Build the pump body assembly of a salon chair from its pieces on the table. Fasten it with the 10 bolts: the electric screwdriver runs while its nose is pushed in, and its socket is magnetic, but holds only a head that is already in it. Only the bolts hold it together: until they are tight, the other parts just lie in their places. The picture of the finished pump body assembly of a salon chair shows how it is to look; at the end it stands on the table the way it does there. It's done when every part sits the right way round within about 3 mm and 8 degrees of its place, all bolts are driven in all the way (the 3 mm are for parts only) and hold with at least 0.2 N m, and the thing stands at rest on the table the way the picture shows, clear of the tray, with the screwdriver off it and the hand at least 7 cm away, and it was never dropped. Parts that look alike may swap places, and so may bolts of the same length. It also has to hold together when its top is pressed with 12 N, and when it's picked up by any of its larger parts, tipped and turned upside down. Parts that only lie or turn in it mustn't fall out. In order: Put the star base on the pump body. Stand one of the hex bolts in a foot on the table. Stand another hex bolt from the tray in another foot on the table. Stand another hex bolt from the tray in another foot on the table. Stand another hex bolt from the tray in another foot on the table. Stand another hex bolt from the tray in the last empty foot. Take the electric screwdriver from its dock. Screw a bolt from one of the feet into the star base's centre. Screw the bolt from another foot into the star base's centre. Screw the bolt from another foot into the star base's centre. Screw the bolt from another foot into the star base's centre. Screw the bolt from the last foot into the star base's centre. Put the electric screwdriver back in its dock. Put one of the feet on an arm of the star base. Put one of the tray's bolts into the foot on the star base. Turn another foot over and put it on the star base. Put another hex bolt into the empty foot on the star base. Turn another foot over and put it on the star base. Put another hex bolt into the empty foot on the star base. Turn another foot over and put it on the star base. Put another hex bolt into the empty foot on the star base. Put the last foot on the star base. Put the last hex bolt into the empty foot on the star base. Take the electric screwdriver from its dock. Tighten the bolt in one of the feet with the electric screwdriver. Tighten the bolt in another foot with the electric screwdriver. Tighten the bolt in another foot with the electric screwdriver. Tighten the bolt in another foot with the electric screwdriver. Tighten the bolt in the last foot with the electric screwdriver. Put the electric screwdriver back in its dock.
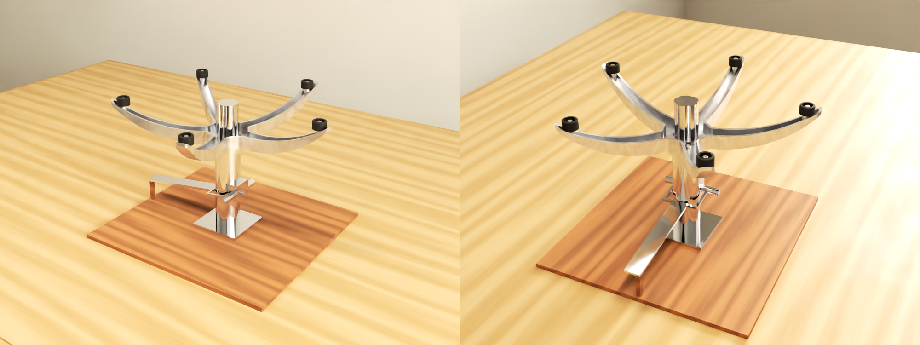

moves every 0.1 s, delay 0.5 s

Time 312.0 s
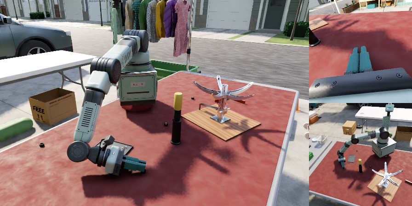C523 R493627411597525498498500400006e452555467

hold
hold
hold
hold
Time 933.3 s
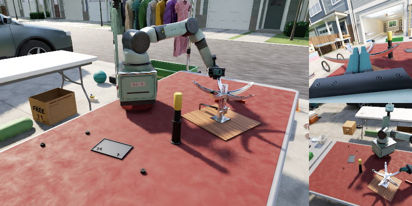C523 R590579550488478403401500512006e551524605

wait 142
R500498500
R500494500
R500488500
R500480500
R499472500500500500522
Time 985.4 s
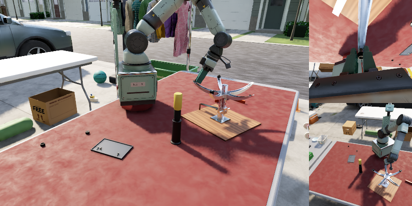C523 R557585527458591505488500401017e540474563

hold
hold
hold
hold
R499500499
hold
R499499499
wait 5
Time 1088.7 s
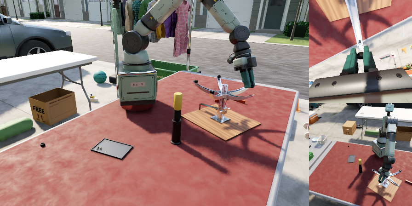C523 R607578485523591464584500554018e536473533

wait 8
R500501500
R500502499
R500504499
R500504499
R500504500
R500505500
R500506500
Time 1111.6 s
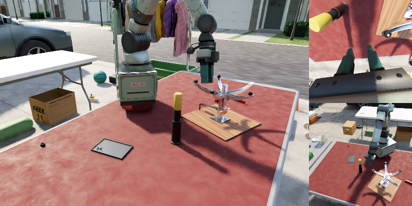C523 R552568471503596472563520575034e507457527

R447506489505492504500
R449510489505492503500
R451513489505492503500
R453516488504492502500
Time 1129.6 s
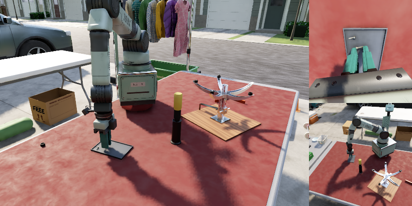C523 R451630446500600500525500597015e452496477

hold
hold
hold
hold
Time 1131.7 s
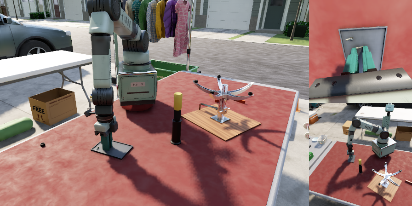C523 R452633447500600500528500596015e453498476

hold
hold
hold
hold
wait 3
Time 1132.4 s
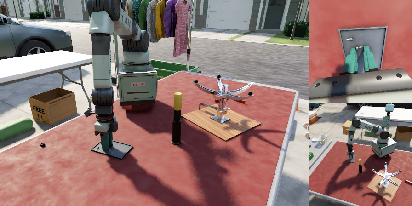C523 R452633447500600500528500596019e453498476

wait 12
R500498501
R500494501500499500515
R499492500500497500500
R499492499500494500500
R499493499500490500500
R499495499500486500500
R498497499500484500500
R498498499500482500500
R499499498500481500500
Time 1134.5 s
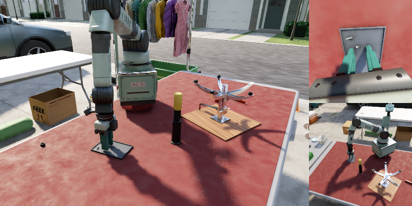C523 R452631447500600499526501597034e453496477

R499500498500481500500
R498500499500481500500
R498499499500481500500
R498498499500481500500
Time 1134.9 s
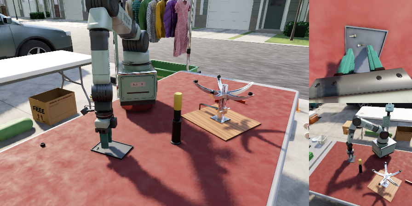C523 R451629446500600500509501600034e451495478

R498499498500481500500
R498499498500481500500
R498499499500481500500
R499499499500481500500
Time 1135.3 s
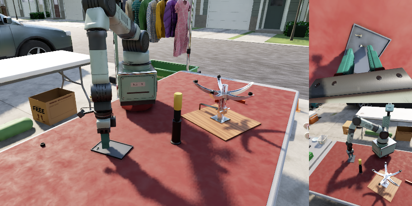C523 R451629446500600499481501598034e448495479

R498500499500482500500
R499499499500481500500
R498499499500481500500
R498499499500481500500
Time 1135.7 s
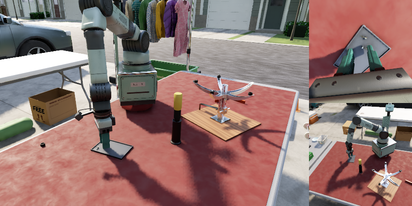C523 R450628445500600499454500589034e444496480

R498499499500481500500
R498499498500481500500
R497499498500481500500
R498499499500482500500
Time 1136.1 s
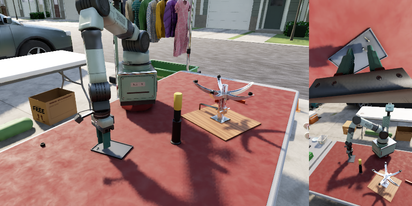C523 R449628445500600499432500573034e441496481

R498499499500485500500
R500500499500488500500
R499500500500492500500
R500500500
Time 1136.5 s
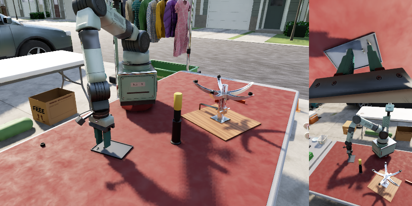C523 R448627444500600499415500552034e438497482

R500500500500498500500
hold
hold
hold
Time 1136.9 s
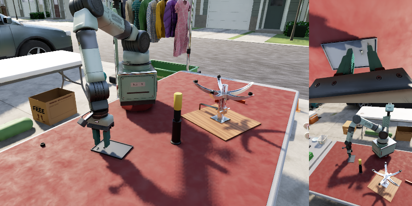C523 R448627444500600499405500532034e435498483

hold
hold
hold
hold
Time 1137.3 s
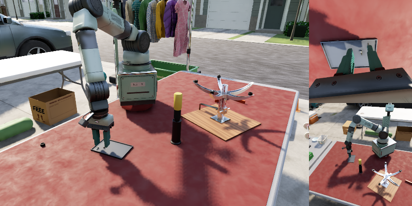C523 R448627444500600499404500527034e434498484

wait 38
R500500500500500500495
R500501500
R500502500
R500504500500500500495
R500505500
R500505500500500500495
R500505500
R500505500500500500495
R500505500
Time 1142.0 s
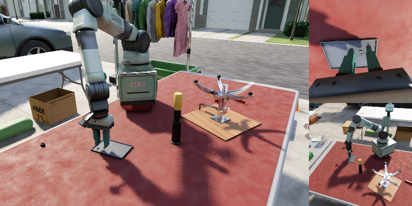C523 R448627444500600499404500527029e434498483

R500505500
R500504500
R500504500
R500504500
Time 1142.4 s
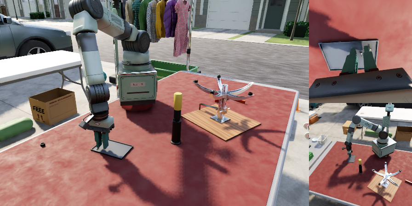C523 R448629444500600499404500527019e434500482

R500504500500500500503
R500503500
R500502500
R500502500500500500495
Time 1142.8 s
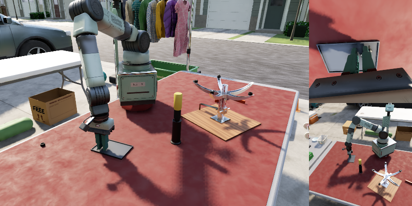C523 R448631444500600500404500527014e435501481

R500500500
hold
hold
hold
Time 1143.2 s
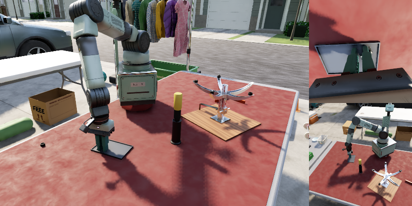C523 R448633444500600500404500528017e435503481

hold
hold
hold
R500500500500500500488
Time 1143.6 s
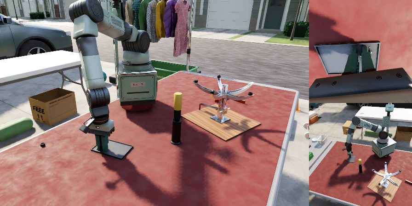C523 R448633444500600500404500528012e435503481

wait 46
R500499500
R500496500
R501492500
R506488497501500501500
R513486494501499503500
R523484489502498506500
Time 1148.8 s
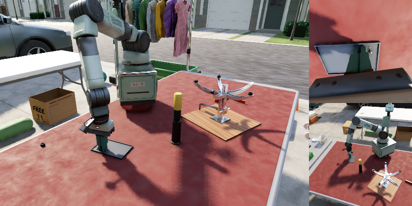C523 R448633444500600500404500528006e435503481

R530484486502497508500
R539484483501496510500
R543484482501496511500
R546482482500496512500
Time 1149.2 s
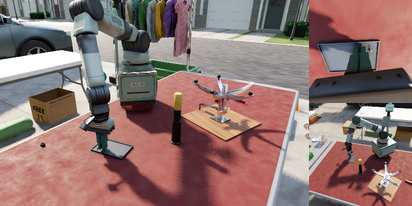C523 R448630443499600500404499527006e435500482

R547482484499496512500
R548482486497496512500
R549484489496496512500
R551484492494496511500e550498502
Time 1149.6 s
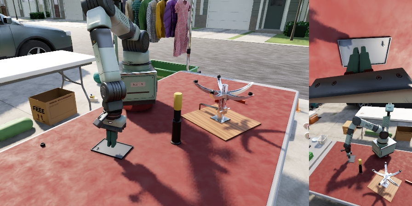C523 R460624438489599502403489524006e450496477

R550484494493496510500
R551483495492496510500
R552483497492496510500
R551484499491496509500
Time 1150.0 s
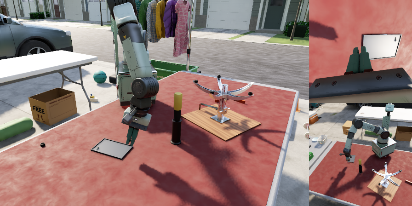C523 R480616432472596499405473519006e472494475

R548484500489496508500
R548483503488496508500
R548482505488496507500e538501518
R548482507487495506500
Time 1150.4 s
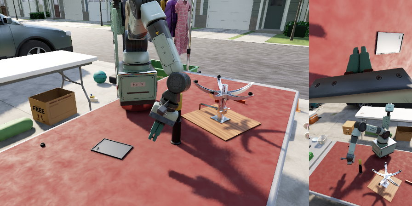C523 R501609429459590488409461516006e493493477

R550482509486495505500
R550484511486495504500
R551485513486495502500e533506523
R551484515485495501500
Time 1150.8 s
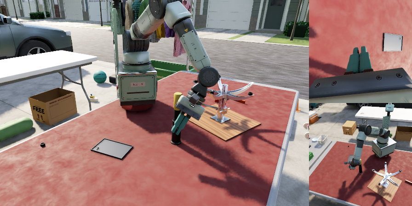C523 R522602430450582472414453518006e512494484

R548483517485495500500
R548483520484494500500
R549483522484494499500
R549484525484494497500e525506528
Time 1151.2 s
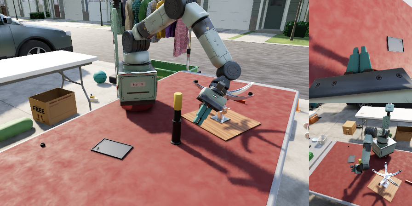C523 R542595434447571454416451522006e527495493

R548484526484493496500
R546483527484493495500
R544483529485493494500
R542483530485493493500
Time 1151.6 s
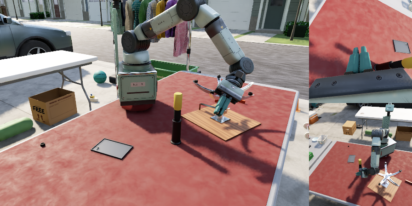C523 R563588441451559436414456526006e539496504

R542484532485492493500e516507529
R542484535485492492500
R539485535486492491500
R536487534488492491500
